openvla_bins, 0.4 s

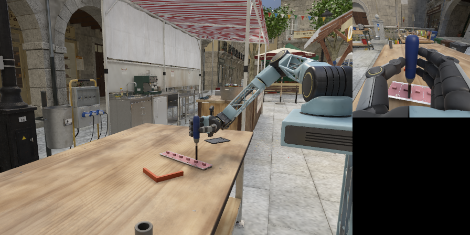R 104 57 1161, -60 13 -79, -80 -8 59, 25, tips 0 -26 175, 30 23 178, 0 23 177, -30 23 177. Base. Camera 1177, 0 -99 -16

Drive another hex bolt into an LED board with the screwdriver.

128 130 128 128 128 128 17 128 128 128 128 128 128 128 128 128 128 128 128 128 128 128
